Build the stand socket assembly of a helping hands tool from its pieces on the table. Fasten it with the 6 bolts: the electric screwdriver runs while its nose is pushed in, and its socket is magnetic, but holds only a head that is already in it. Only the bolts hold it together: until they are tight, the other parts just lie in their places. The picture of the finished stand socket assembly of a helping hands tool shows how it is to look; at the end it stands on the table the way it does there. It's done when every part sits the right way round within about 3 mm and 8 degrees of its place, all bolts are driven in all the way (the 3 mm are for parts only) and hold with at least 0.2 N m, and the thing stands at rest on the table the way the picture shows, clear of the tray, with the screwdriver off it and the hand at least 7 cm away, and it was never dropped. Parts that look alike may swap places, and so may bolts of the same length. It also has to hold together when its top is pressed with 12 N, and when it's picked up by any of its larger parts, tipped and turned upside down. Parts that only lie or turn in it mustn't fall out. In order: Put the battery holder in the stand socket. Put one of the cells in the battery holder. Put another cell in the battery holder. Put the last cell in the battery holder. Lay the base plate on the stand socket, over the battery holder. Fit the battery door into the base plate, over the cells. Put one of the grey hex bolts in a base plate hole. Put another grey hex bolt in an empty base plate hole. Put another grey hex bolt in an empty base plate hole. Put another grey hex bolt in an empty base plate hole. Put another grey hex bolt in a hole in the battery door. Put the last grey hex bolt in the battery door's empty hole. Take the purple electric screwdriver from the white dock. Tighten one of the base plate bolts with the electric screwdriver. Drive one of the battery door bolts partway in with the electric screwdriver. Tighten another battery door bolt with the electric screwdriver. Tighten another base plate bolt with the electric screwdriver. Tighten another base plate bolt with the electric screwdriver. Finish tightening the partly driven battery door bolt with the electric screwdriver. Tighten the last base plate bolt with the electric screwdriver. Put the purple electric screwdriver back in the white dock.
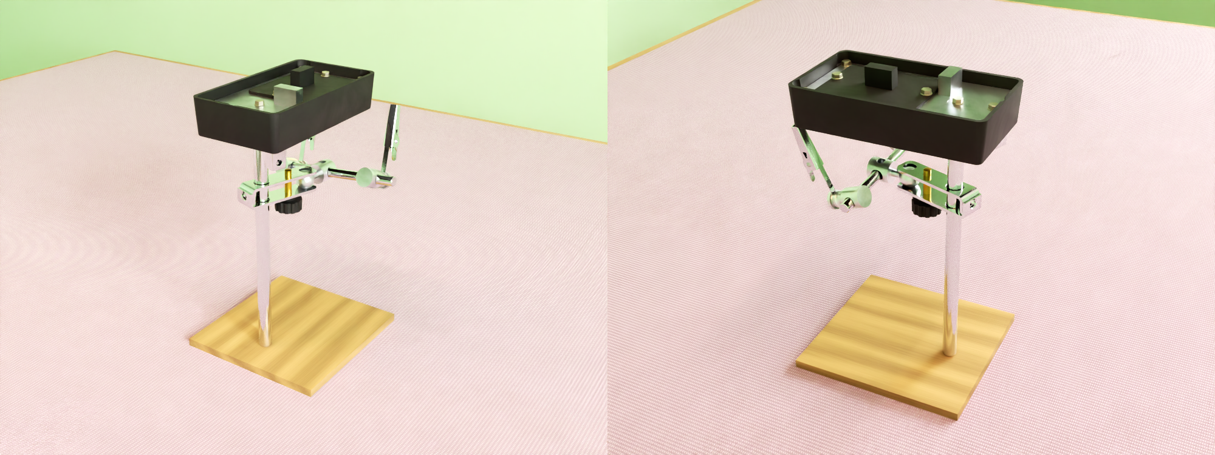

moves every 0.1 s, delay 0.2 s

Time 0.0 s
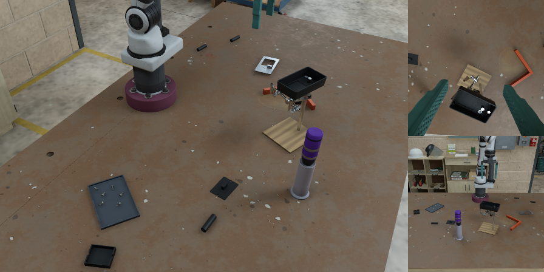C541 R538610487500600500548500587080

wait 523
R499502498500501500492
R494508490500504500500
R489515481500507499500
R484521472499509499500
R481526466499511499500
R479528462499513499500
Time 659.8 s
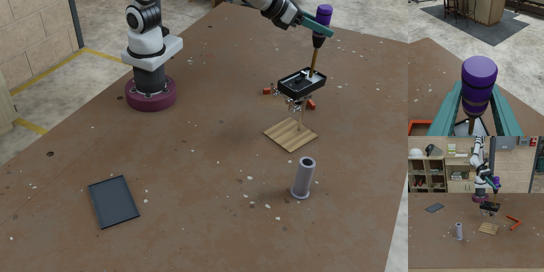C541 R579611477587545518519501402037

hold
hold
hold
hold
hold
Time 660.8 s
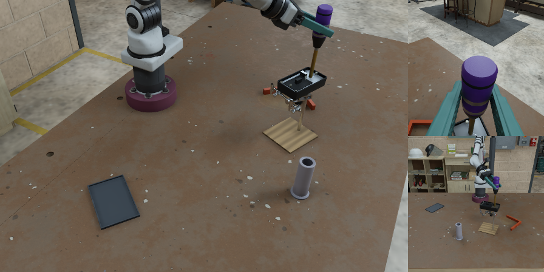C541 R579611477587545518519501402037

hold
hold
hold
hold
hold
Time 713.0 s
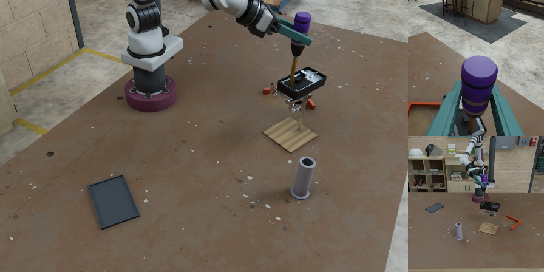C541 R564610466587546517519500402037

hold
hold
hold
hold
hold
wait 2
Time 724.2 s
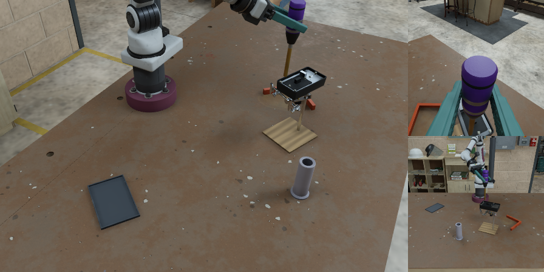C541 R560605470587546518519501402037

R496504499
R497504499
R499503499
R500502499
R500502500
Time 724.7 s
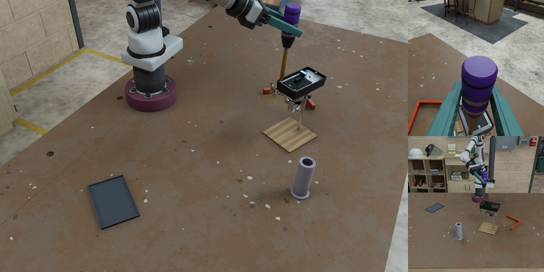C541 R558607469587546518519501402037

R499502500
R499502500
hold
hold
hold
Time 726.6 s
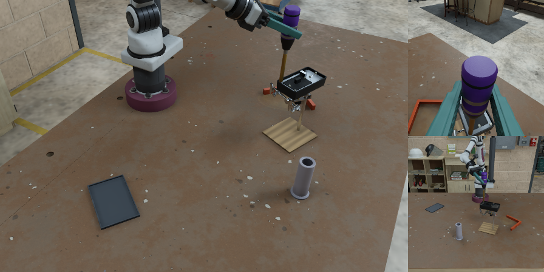C541 R558608469587546518519501402037

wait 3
R500501500
R500502500
R500503500
R500504500
R500504500
R500503501
hold
R500502500
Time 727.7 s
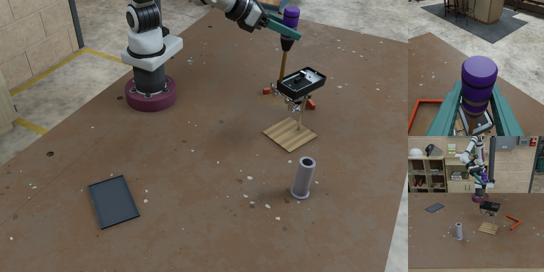C541 R558609469587546518519501402037

R500502499
R501502499
hold
R501502500
hold
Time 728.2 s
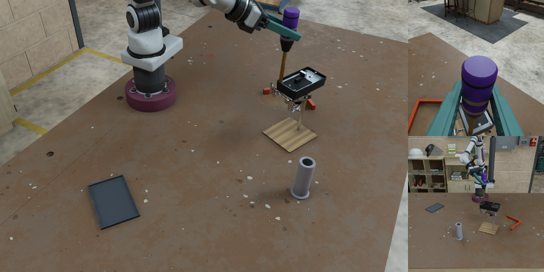C541 R558609469587546518519501402037

R500502501
hold
hold
hold
R500502500
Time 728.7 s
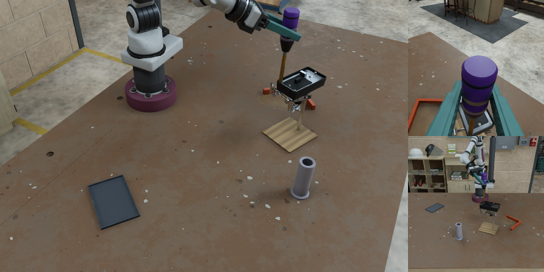C541 R558610470587546518519501402037

R500503499
hold
R501503500
hold
hold
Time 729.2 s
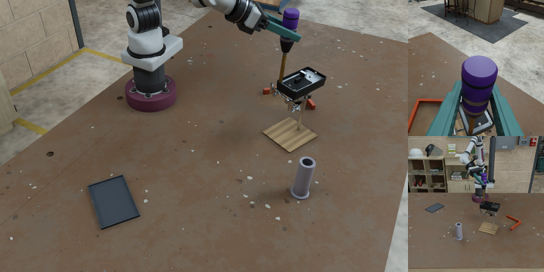C541 R558610469587546518519501402037

R500503500
hold
R501503500
hold
R501503500
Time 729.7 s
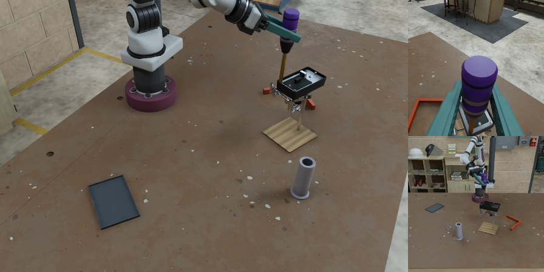C541 R558610469587546518519501402037

R501504500
hold
R501504501
hold
R502504500
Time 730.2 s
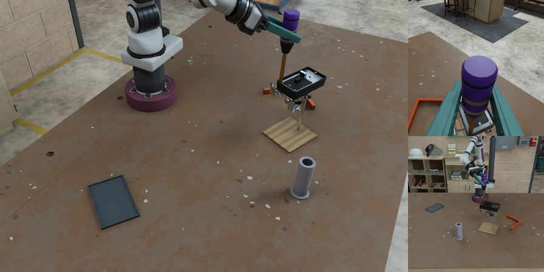C541 R558611469587546518519501402037

R502504500
hold
hold
hold
hold
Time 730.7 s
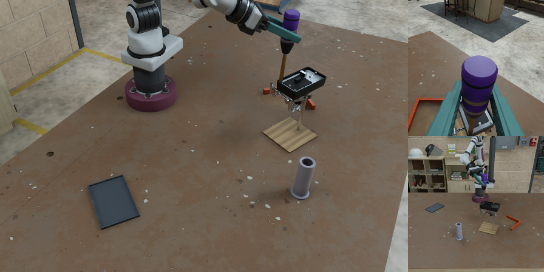C541 R558611469587547518519501402037

hold
hold
hold
hold
hold
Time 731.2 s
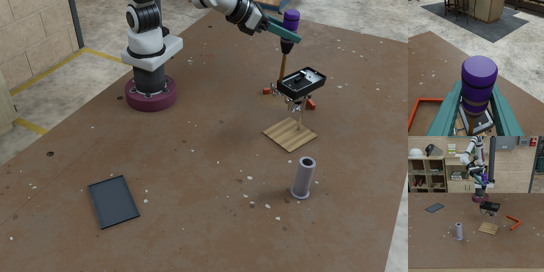C541 R558611469587546518519501402037

hold
hold
hold
hold
hold
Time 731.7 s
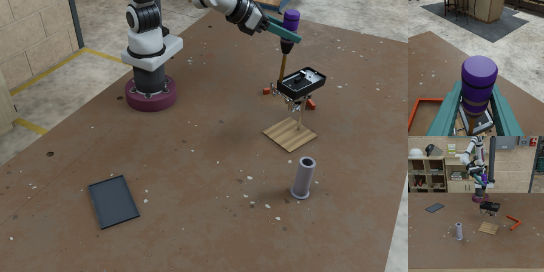C541 R558611469587546518519501402037

hold
hold
hold
hold
hold
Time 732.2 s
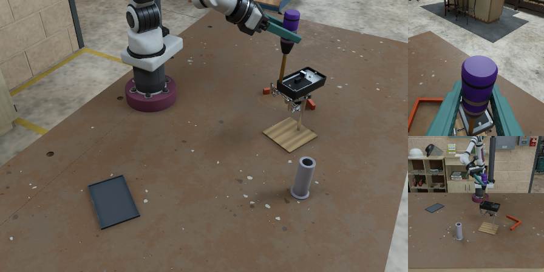C541 R558611469587546518519501402037

hold
hold
hold
hold
hold
hold
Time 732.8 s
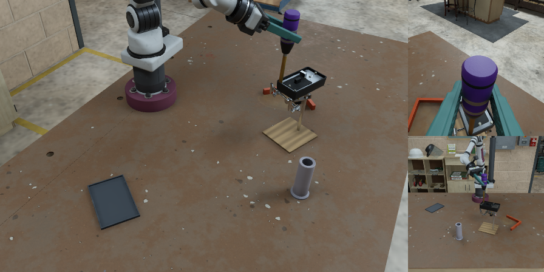C541 R558611469587546518519501402037

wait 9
R500503500499498500500
R500503500499496500500
R499488500500496500500
R499466500
R505462494499501500500
R515478486500504499500
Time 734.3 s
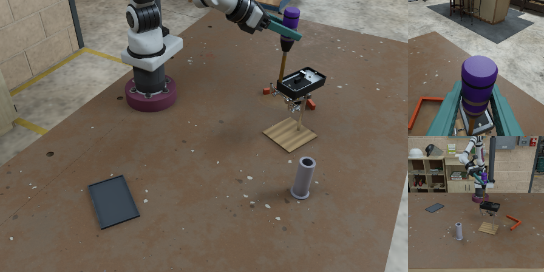C541 R557605470586547522524501403037

R519497482500505498500
R518505483
R515508486
R511509490500500500500
R507506493
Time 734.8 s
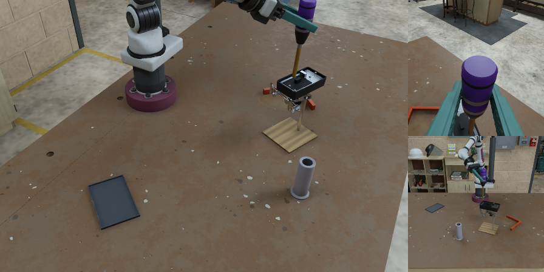C541 R566602462587546517519501402037

R504503495
R502502497
hold
R500501499
hold
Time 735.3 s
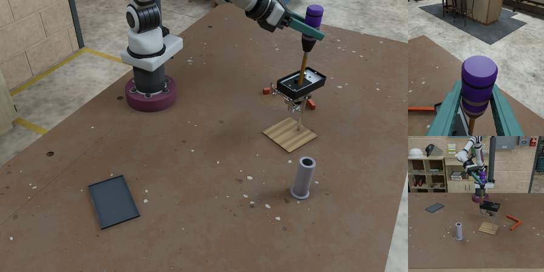C541 R568604460587546518519501402037

hold
R500499500
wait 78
R499501500
R496503500
R493505500
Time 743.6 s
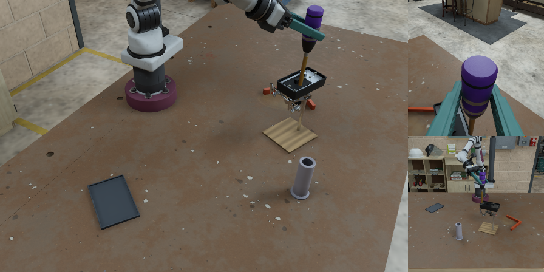C541 R568604460587546518519501402037

R494505500
R496504500
R498503499
R499503499
R500502500
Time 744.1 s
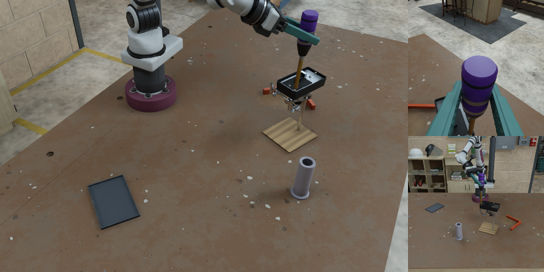C541 R566607459587546517519501402037

R500502500
R500502500
hold
hold
hold
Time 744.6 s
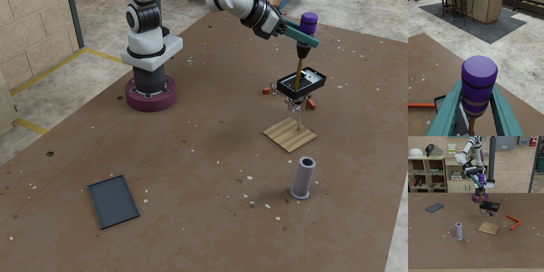C541 R566608459587546517519501402037

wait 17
R500501500
R500502500
R500503500
R500504500
R500504500
hold
R499503501
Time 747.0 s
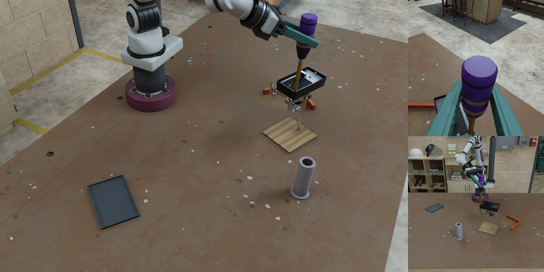C541 R566609459587546517519500402037

R499503501
R500503500
hold
R501502499
R501502500
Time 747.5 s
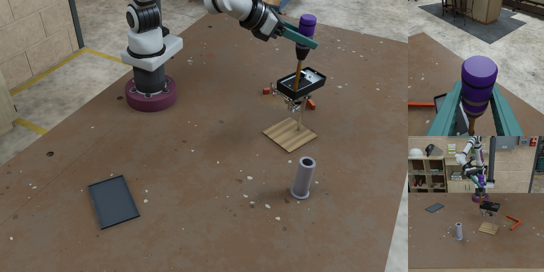C541 R565609459587546517519500402037

hold
R501502501
R500502501
hold
hold
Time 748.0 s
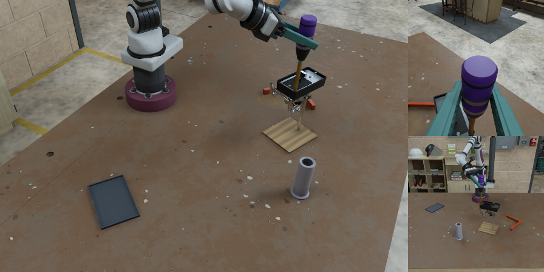C541 R565610459587546517519500402037

R501502500
hold
R501503500
hold
hold
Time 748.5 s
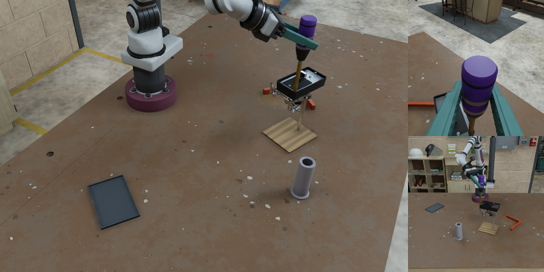C541 R565610459587546517519500402037

R500503500
hold
R501503501
R501503501
hold
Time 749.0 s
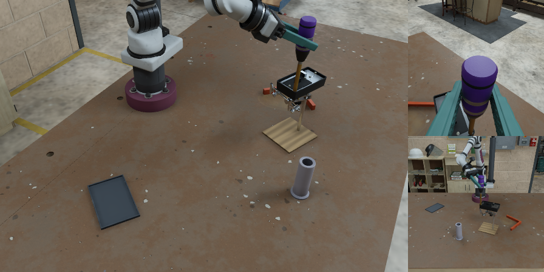C541 R565610459587546517519500402037

R501503500
R501504501
hold
hold
R501504501
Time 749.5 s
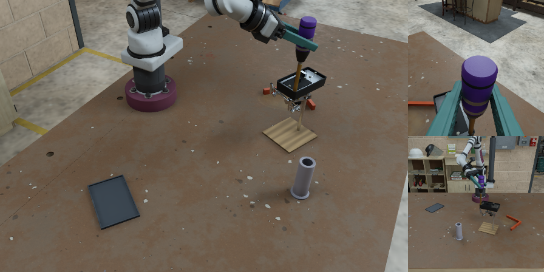C541 R565611459587546517519500402037

hold
hold
hold
hold
hold
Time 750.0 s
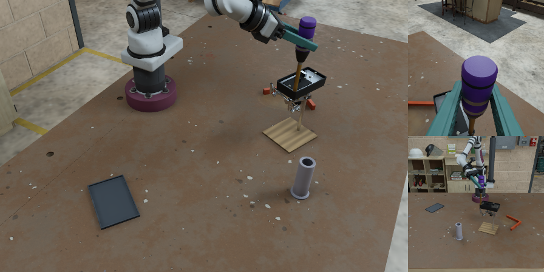C541 R565611459587546517519500402037

hold
hold
hold
hold
hold
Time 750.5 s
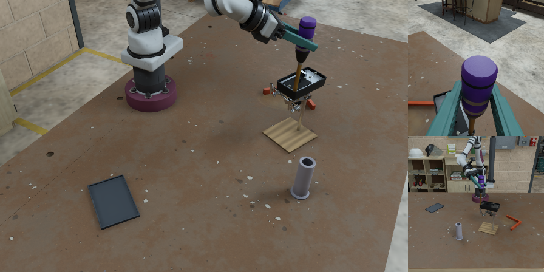C541 R565611459587546517519500402037

hold
hold
hold
hold
hold
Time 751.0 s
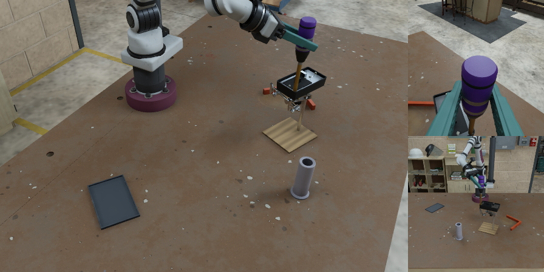C541 R565611459587546517519500402037

hold
hold
hold
hold
hold
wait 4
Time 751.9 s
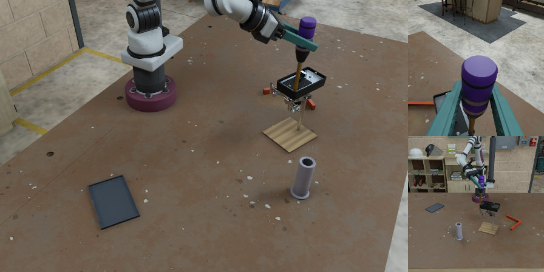C541 R565611459587546517519500402037

hold
hold
hold
hold
hold
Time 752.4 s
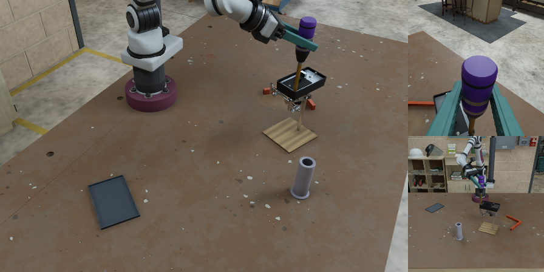C541 R565611459587546517519500402037

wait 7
R501503501501498500500
R500502501501495500500
R500486500
R500464500501498500500
R505462506500501500500
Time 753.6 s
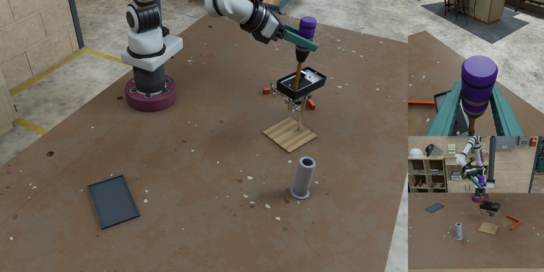C541 R565609460586546521524501403037

R511479514500505499500
R516496520500505499500
R517503523
R516505521
R513506518
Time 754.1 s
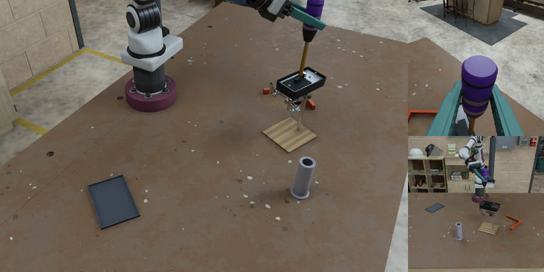C541 R570600466587547517519501402037

R510506515
R508505512
R506504508
R504503505
R502501503
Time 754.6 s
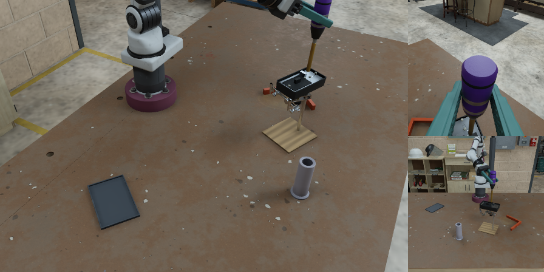C541 R576603474587546517519501402037

R501500502
hold
hold
hold
hold
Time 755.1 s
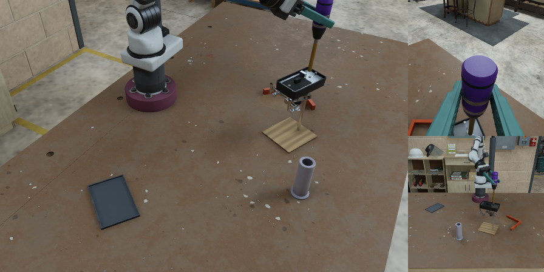C541 R577604475587546517519501402037

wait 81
R499500500
R496503499
R495505498
R495505497
R497505498
R498504499
R499503500
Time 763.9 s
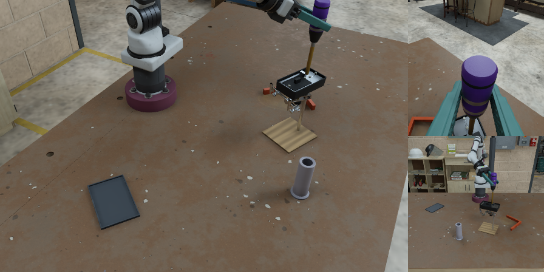C541 R575606474587546517519501402037

R500503500
R500503500
R499502500
R499501500
R500501501
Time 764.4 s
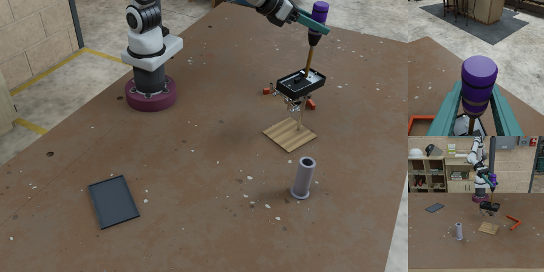C541 R575608474587546517519501402037

R500502500
R500503500
R500504500
hold
hold
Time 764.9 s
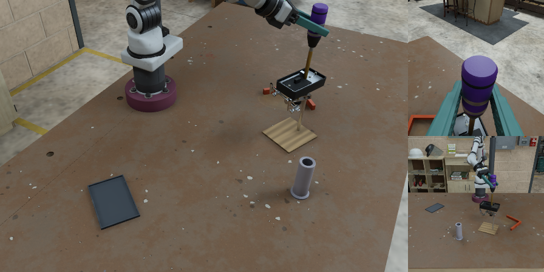C541 R575609474587546517519501402037

hold
hold
hold
R500502499
hold
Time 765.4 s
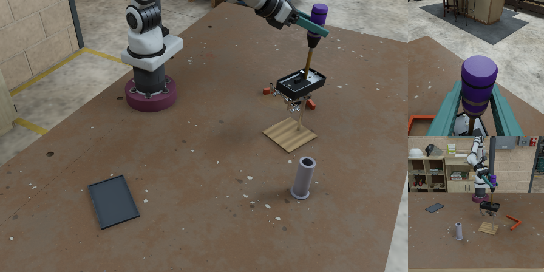C541 R575609474587546517519501402037

R501502500
hold
R500501501
R500501500
hold
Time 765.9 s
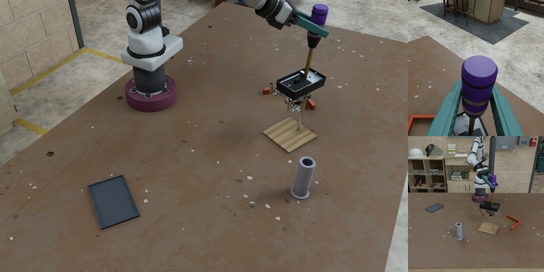C541 R575609474587546517519501402037

hold
hold
hold
hold
hold
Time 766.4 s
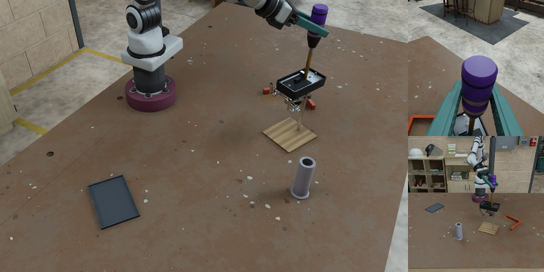C541 R575609474587546517519501402037

hold
hold
hold
R500502500
R500504500
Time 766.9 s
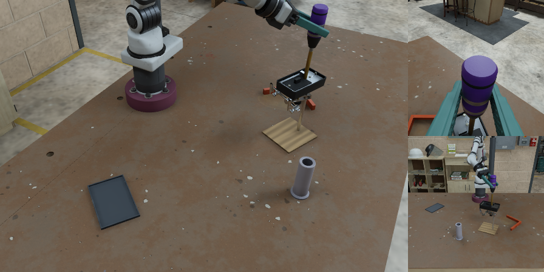C541 R575609474587546517519501402037

hold
R500504500
R500504500
R500505500
hold
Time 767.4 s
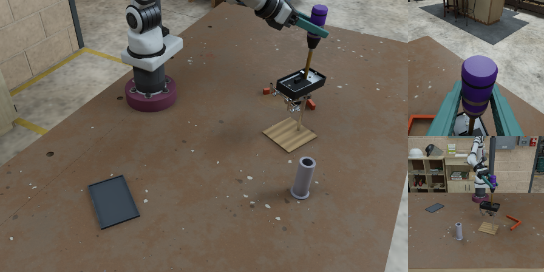C541 R575610474587546518519501402037

R500505500
hold
hold
hold
hold
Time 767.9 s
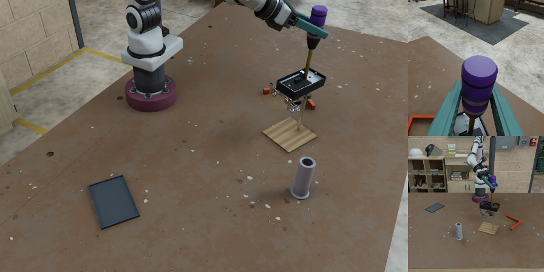C541 R575610474587546518519501402037

hold
hold
hold
hold
R500504499
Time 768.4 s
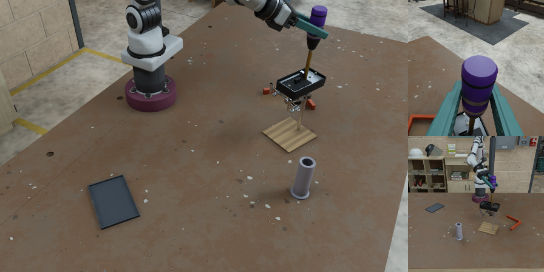C541 R575610474587546518520501402037

hold
hold
hold
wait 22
R500504500499498500500
R500503500499495500500
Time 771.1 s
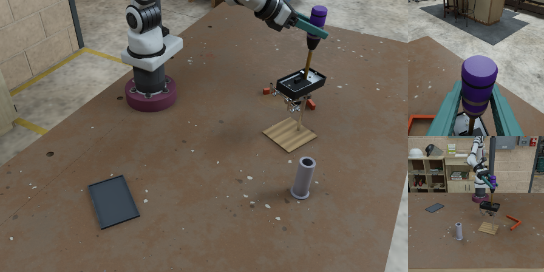C541 R575610474587546518519501402037

R500486500
R501464499500498500500
R507463503500501500500
R515482508500505500500
R519499511500505499500
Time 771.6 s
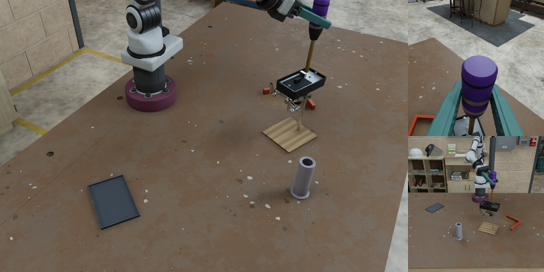C541 R577600475586547520523501403037

R518506511
R514509509
R511509507
R507507505
R504504503
